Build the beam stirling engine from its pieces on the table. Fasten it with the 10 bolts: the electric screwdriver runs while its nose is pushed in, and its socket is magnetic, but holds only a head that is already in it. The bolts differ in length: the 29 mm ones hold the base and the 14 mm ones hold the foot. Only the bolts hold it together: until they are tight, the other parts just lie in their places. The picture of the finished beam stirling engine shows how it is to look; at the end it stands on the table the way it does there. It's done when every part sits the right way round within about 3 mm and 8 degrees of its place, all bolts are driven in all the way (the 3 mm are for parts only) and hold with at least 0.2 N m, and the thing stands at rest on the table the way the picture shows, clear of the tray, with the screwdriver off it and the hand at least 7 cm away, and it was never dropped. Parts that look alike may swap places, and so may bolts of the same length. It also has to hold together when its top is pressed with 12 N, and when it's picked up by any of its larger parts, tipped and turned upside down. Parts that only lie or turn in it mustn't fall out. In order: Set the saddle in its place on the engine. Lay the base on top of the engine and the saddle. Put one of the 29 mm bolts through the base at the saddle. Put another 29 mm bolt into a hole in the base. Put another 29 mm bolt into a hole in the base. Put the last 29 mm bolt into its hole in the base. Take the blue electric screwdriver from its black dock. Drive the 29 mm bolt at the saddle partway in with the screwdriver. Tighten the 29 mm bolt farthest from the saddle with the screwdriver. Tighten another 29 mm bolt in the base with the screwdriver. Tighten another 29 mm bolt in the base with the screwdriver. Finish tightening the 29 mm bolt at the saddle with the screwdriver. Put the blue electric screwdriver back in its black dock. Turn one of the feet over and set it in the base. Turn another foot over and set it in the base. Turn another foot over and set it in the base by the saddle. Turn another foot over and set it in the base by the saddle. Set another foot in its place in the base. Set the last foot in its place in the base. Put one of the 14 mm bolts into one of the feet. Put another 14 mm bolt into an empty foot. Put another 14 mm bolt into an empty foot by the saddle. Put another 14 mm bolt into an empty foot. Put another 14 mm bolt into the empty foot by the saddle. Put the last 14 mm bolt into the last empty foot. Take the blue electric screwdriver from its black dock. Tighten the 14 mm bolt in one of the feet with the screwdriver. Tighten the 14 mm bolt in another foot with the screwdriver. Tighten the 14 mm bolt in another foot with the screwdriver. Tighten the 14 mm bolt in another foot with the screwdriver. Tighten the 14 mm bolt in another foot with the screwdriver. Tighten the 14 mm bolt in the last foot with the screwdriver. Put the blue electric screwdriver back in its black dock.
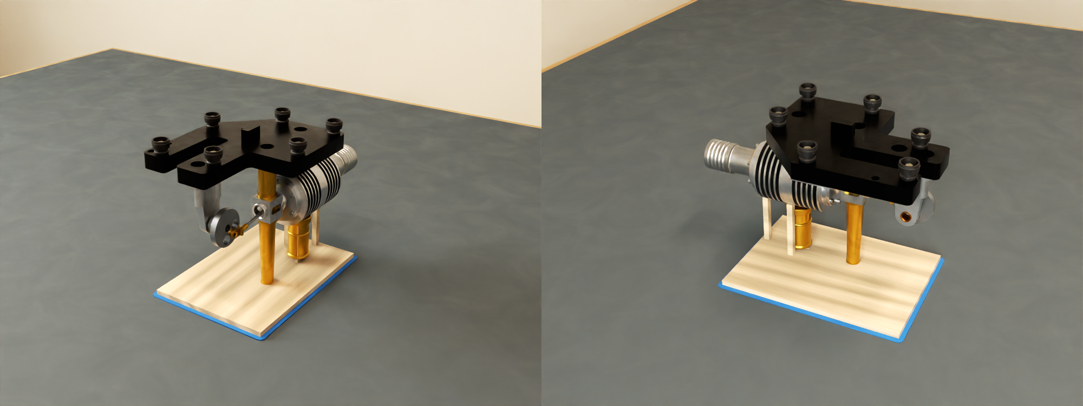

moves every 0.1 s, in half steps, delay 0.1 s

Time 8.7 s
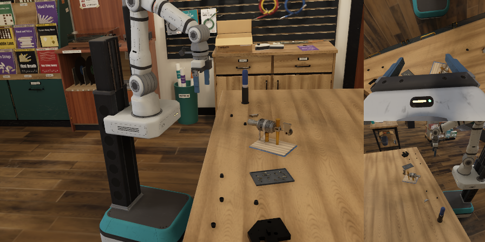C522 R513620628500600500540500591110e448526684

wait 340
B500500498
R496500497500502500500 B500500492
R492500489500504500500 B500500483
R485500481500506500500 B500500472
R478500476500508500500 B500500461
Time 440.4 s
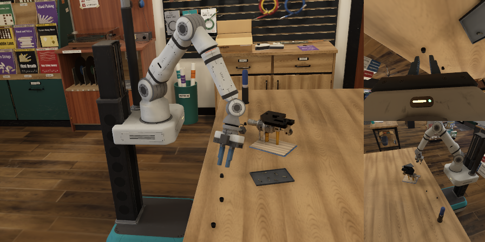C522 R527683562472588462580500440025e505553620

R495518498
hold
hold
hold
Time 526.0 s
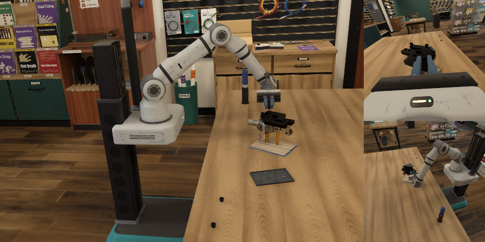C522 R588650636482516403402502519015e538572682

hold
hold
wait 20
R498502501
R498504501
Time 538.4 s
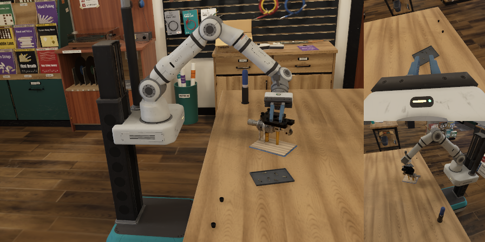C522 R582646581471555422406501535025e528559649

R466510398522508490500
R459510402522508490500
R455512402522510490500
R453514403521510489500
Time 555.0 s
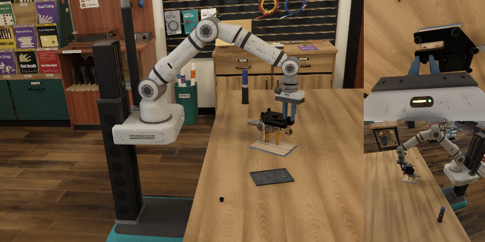C522 R603656609500600500427500568024e525559640

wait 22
R500496500
R502484499
R495470491
R482460478
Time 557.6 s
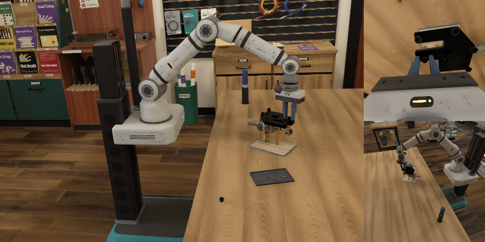C522 R603655609500600500427500568024e524559640

R462460459500500500504
R444464441
R430476428
R425488420500502500497
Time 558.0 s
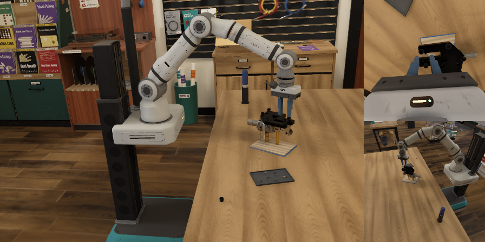C522 R595647599500600500427500568028e518554638

R426500417
R427512419
R426516421
R425520418498502501500
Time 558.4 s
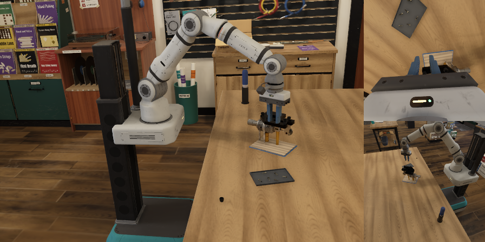C522 R579648583500600500428500569025e510550631

R424522416
R422524417500502500500
R424526421
R426528421
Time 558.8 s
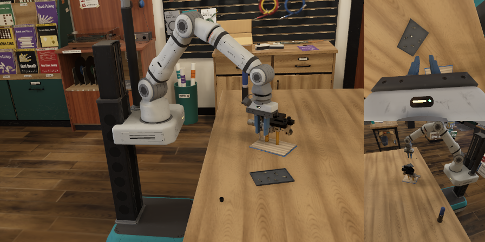C522 R564653566501600500428500570025e504550623

R428530420498502501500
R428532420
R427536423
R430538424
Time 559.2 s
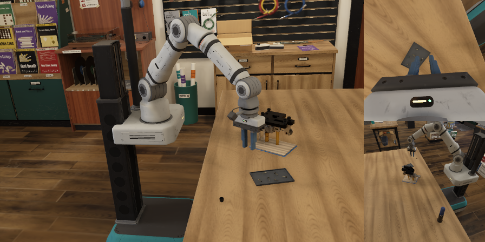C522 R549659549500600500429500570025e499553614

R428544425500502500500
R428548425
R433552429
R438556435
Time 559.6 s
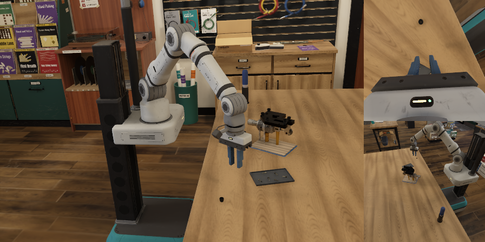C522 R534668534501600500430500571025e495559603

R447558442498502501500
R452558448
R463552461
R472546474
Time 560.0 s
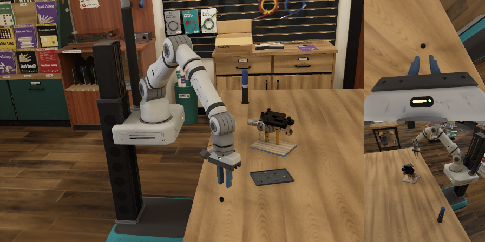C522 R523680522500600500430500572025e491568593

R484536488
R493526495
R499514498
hold
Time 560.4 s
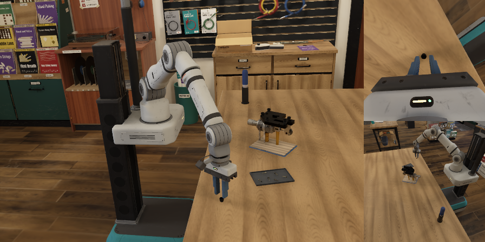C522 R521687520500600500430500572025e490573589

hold
hold
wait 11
R502504499
R502510499
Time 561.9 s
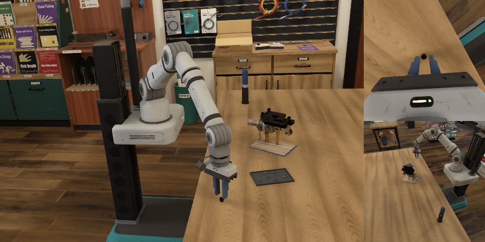C522 R521687520500600499430500572025e490574589

R502516499
R500518500
R500516500
R500512500
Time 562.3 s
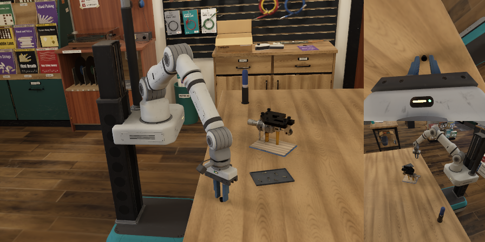C522 R521691519500600500430500572025e491576588

hold
R500502500
R500502500500500500475
hold
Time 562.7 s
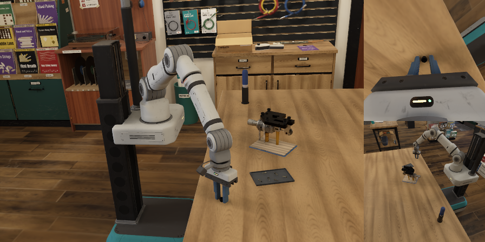C522 R521692519500600499430500572025e491576588

R500500500
hold
hold
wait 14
R500492500
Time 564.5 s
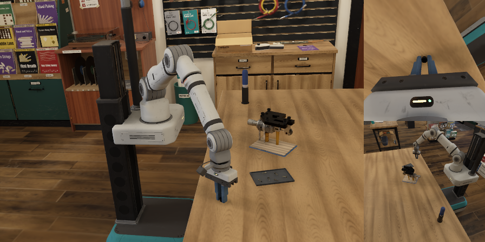C522 R521692519500600500430500572015e491577587

R500482500
R509464504
R524448515
R543432525
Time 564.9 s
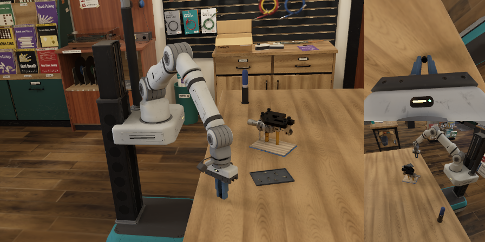C522 R522687520500600499430501572015e491575589

R557424535
R566420544
R569422549
R573428556
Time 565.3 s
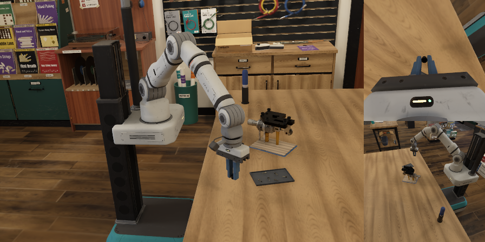C522 R534672528500600499430501572015e494566597

R575436564
R576446571
R576452575
R576456575
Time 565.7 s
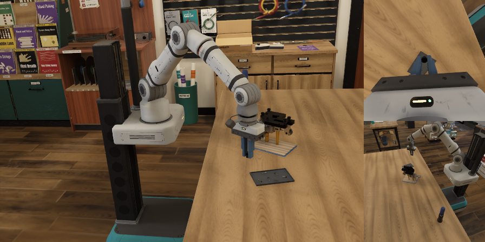C522 R549659541500600499430501572015e499559607

R576458579
R575460580
R569464583
R566468585
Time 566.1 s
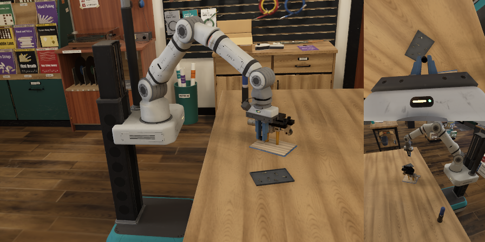C522 R565651558500600499430500572015e504555617

R562474591
R562482596
R562490596
R562494596
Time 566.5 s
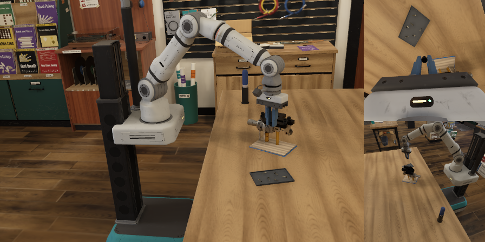C522 R578646577500600499430500572015e509551627

R559494598
R552496602
R548498603
R544504604
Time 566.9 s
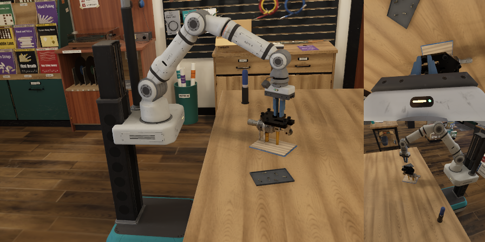C522 R589645597500600499430500572015e513551636

R540512605
R535516599
R527518590
R521520573
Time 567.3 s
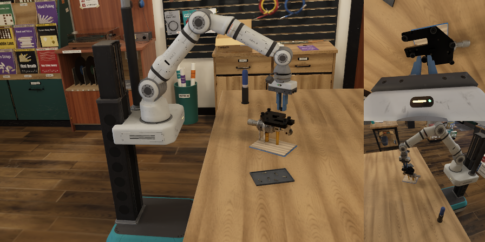C522 R597648618500600499430500572015e517551645

R514522552
R507522530
R502522512
R499516503
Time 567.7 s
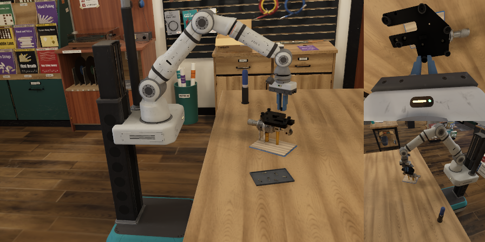C522 R600652628500600500430500572015e520552650

hold
hold
hold
hold
hold
R500500500
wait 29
R500500500
R500502500
R500506500
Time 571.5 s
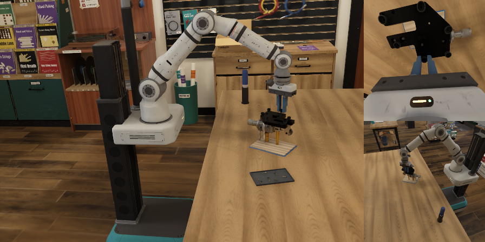C522 R600654628500600500430500572015e521552649

R500508500
R500506500
R500506500
R499506498
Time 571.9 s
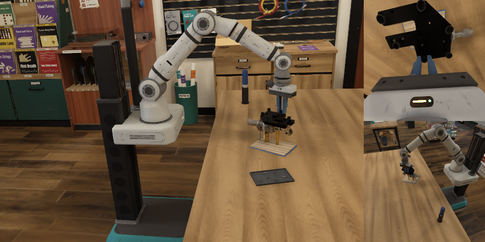C522 R600655628500600500430500572015e521553649

R499506498
R499506498
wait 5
R500506500500500500514
R500506500500500500509
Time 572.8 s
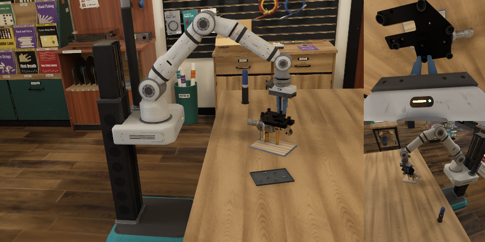C522 R600656627500600500430500572015e521553649

hold
hold
hold
hold
hold
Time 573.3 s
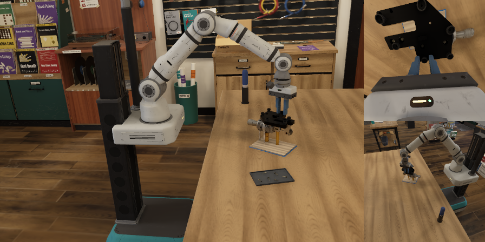C522 R600656627500600500430500572024e522553649

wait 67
R498496501
R498482501
R498466496500504500500
R495452487500512500500
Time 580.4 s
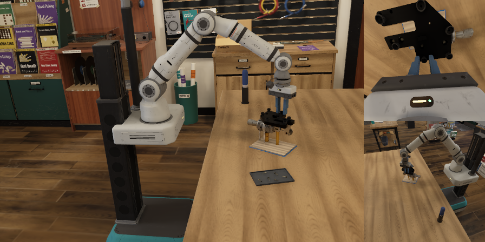C522 R600655628500600500430500572024e521553649

R490442469500524500487
R483432448500542500500
R475438427500558500500
R468468410500564500500
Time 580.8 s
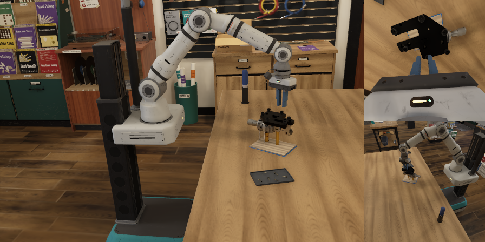C522 R598644622500600500443500582013e516549648

R463498400500564500500
R461520396500562500500
R461532396500562500500
R464546402500562500500
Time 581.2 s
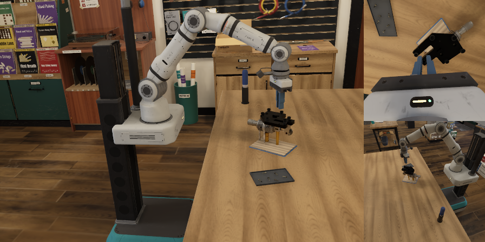C522 R591641602501600500485500599011e513549640

R467556404498560501500
R468564410498560501500
R469568417498560501500
R472574422500562500500
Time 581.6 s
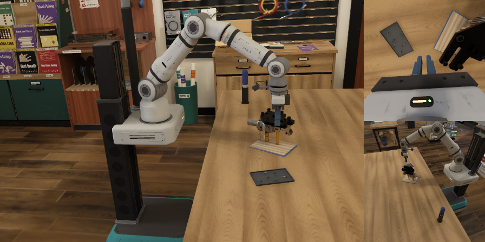C522 R584652583500600500529500596011e514554629

R477582431500560500500
R482590444499560498500
R485590456497556499500
R485584463498550501500
